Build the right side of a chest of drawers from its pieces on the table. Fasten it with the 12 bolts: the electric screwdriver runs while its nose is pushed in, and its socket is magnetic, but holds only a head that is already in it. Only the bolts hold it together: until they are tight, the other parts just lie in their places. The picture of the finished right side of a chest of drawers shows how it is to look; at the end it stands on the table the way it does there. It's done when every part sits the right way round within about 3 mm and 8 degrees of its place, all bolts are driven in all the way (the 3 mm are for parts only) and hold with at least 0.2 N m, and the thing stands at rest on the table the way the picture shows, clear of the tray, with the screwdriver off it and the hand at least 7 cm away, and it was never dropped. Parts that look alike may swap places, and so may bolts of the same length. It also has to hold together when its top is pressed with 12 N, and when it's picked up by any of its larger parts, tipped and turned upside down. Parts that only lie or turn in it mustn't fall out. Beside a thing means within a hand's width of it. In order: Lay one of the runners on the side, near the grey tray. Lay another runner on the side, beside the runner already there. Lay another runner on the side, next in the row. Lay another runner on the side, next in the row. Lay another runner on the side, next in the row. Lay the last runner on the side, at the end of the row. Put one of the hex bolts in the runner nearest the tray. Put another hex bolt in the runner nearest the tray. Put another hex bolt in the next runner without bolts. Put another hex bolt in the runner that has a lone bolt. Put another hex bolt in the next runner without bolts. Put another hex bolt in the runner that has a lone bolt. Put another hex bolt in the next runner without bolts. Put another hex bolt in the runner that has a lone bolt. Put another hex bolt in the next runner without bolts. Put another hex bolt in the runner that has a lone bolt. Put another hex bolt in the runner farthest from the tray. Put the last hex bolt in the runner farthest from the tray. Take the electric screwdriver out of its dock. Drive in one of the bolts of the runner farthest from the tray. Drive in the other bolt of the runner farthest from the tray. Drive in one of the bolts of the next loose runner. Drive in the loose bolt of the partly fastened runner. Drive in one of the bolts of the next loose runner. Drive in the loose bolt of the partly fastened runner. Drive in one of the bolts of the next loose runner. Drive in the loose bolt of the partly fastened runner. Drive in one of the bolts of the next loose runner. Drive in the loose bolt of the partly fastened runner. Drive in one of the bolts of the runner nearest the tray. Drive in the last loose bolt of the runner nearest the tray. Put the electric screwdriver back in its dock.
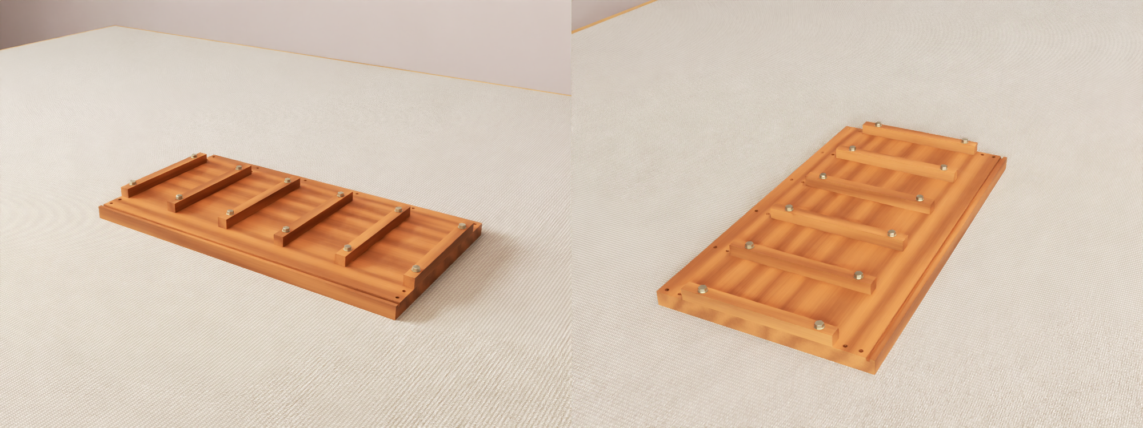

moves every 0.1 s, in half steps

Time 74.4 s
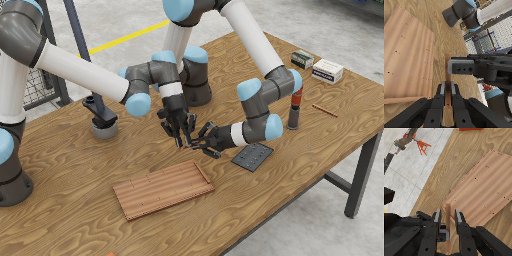C538 R489740539521577439416546529026 L498747544416546529478423560009

R487472518500502500500
R476458524501504499500
R458454508507510499500 L504498499500502500500
R435466477514520497500 L514496494497504500500
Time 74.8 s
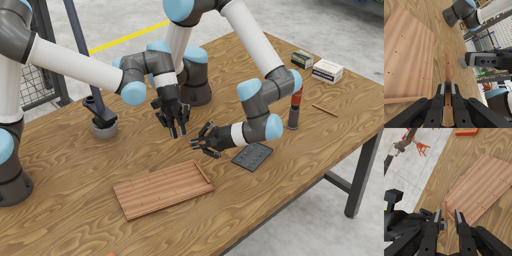C538 R484732542520578440417546533026 L498747544416546529478423560009

R422484450517526497500 L520494492493512499500
R420498436517526497500 L521496490484522496500
R423508430514524497500 L513502490477532491500
R421510429513522499500 L504508490472540491500
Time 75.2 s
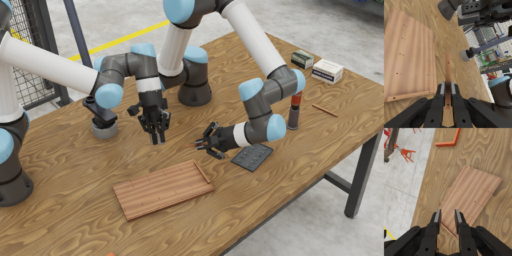C538 R467731530512584447427544552026 L502746542423552536486431571009

R424510429513520499504 L497510489468544490500
R430512426513520499500 L493514490468546490500
R428514422513520499497 L490516493468546487500
R427514420513518499500 L489518494468546487500
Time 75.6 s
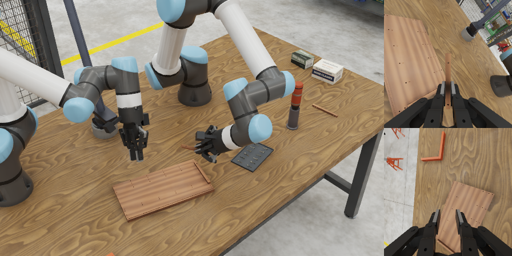C538 R451734514507589454436539566028 L501749540441567545509450586009

R430510423510518499500 L487516493466544489500
R433510423510520499500 L483518491466546489500
R431514422510518499500 L483520491466546489500
R427518420510518499500 L484522490466546489500
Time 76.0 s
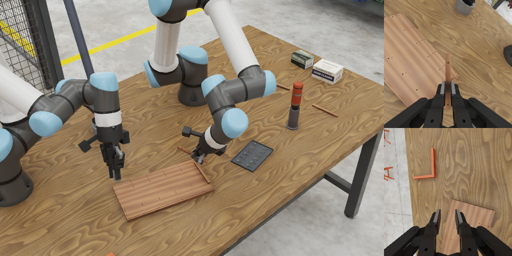C538 R435737497503592462446534577028 L498753538463582543537470588009

R424520420510518499500 L484522490465546490500
R430520423510518499500 L483522491466544489500
R430518423510518499500 L483524491466544489500
R428514425510518499500 L483526491465546490500
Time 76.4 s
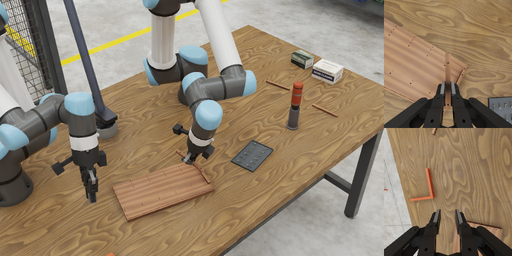C538 R420741480500595470458528586028 L495758536482593531564487576009

R428514425510518499505 L483528491465546490500
R432516426510518499500 L486530491466544489500
R432518426510518499497 L490532493468540490500
R431522425510518499500 L492536494472536491500
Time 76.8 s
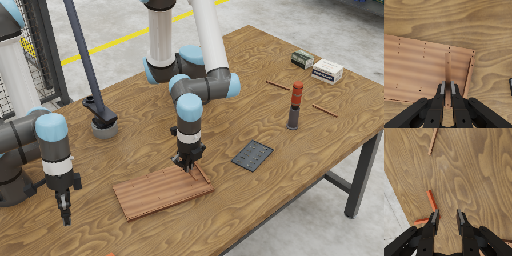C538 R404745464499598478471520593032 L492765534497599510585497552009

R433524423510518499500 L493534496479526493500
R435524426511518497500 L496530499489514497500
R435524429511518497500 L497520500
R434530428511520500500
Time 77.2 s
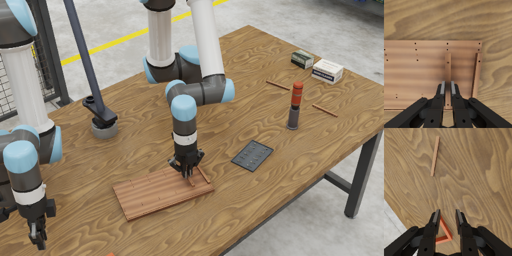C538 R390750448499599488484512598030 L491771533500600501591500541009

R435538429513522499500 L500502500499500499500
R435542435513522499500
R442548445510520499500 L500500500500500500500
R455558457510516499500
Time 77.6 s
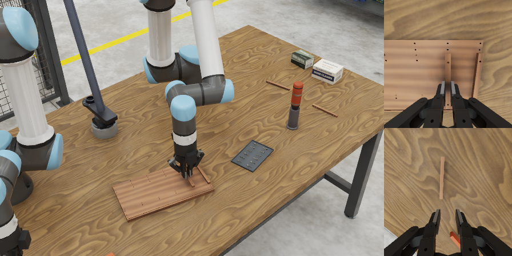C538 R376759433500600498500502600030 L491771533501600500591499541009

R472552472506510500500
R489538486
R497522494
hold
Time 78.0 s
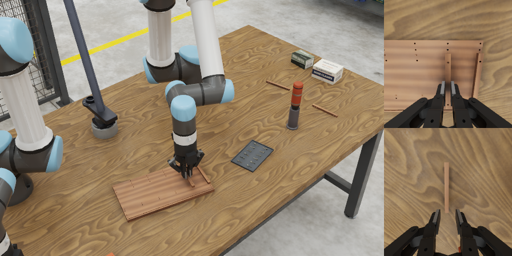C538 R372768430500600501505499600030 L491771533501600500591499541009

hold
R500500500500500500500
hold
hold
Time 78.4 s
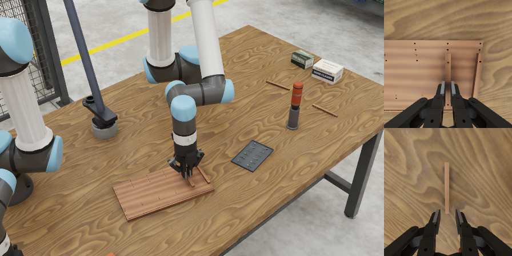C538 R372768430500600501505499600030 L491771533501600500591499541009

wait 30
R500500500500500500497
R500508500 L500504500
R500518497500500500496 L500510500
R497528497 L500510500
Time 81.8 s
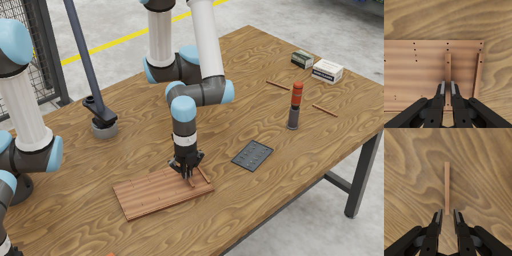C538 R372770429500600501505499600023 L491772533500600500591499541009

R496532499 L499508501
R499530499 L499506501
R500522500 L500504500
R500512500 L500504500
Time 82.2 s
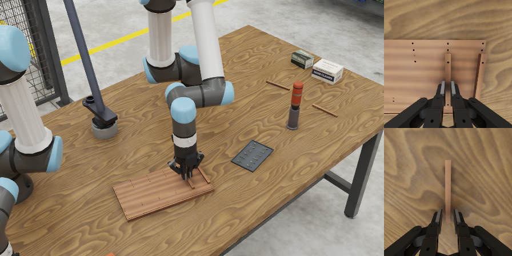C538 R371776429500600501505499600022 L491773533501600500591499541009

hold
hold
R500500500500502500477
hold
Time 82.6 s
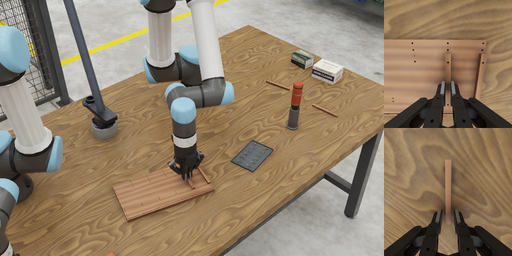C538 R371777429500600501505499600021 L491773533501600500591499541009

hold
hold
R500500500
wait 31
R500498500 L500502500501500501514
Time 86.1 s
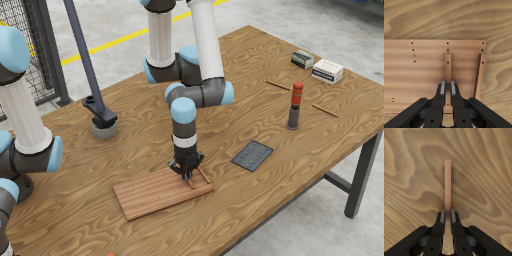C538 R371776429500600501506499600009 L491773533501600500591499541009

R500490500 L500502500501500501511
R501478501
R506458503497496500500 L501490499
R510440510497492500500 L500476497
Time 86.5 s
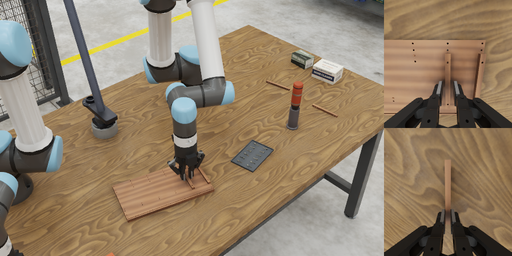C538 R372770430500600499504501600009 L491772533500600501591500541020

R521426521492480497500 L496456493497502503500
R534420534486468494500 L493438487493506510500
R546426547482462496500 L486426472483514523500
R556436557480458494500 L476426453474522534506
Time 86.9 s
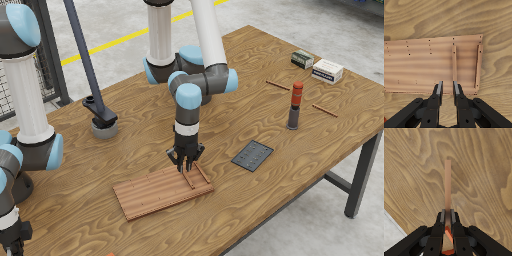C538 R381753438504599488480513597009 L488759529488599492593514533020

R560446564480456491500 L473430439472524539500
R560452570480454491500 L473438433469524542505
R563460570482454493500 L469450435467526544500
R569468570480456491500 L465456433467526544500
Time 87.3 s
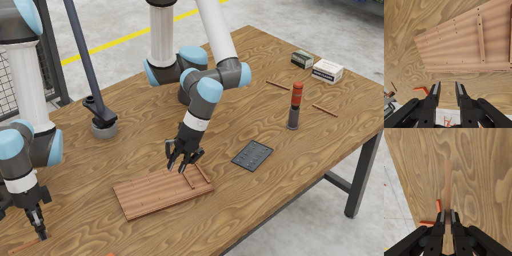C538 R393744451514596477453527584009 L483747516461589477590543512029

R573476571480456491500 L461460432467526544500
R575482575480454491500 L458466432467524544500
R570488574480454491500 L454484442473520538500
R570492574479454490500 L449500452477516531500
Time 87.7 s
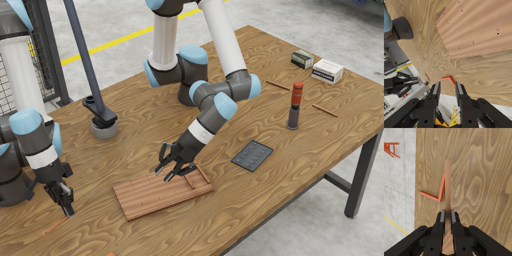C538 R410740469531590469428543554009 L472740501430565469571568483029

R570498574480454491500 L458510469486510520500
R569504575480456491500 L472512483
R570508577480454491500 L486508491
R573510577479454490500 L494504497
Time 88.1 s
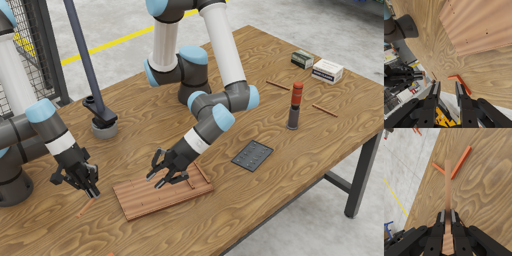C538 R423740484544584468418552524009 L467742498426560469567571478029

R577518573480454491500 L499502501499500501500
R582524565480454491500
R585530557480456491500
R586530553482460490500
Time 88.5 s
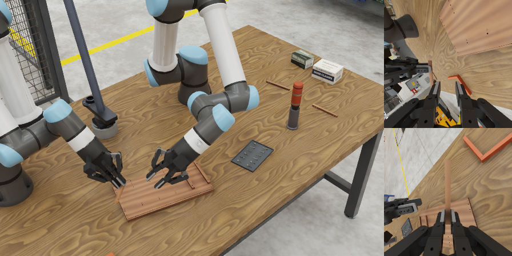C538 R443745500559576473419557484009 L466742498426559469566571477029

R580528541486468491500
R571524529492476494500
R554516514496486496500
R535510504
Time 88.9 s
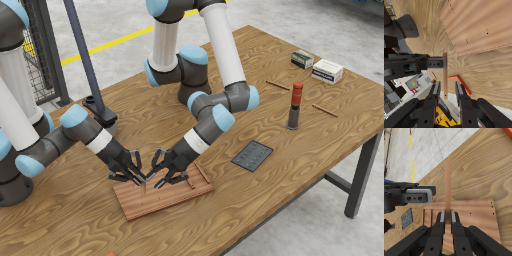C538 R456749505565572477425558469009 L466742498426559469566571477029

R517504500
L499500499
hold
hold
hold
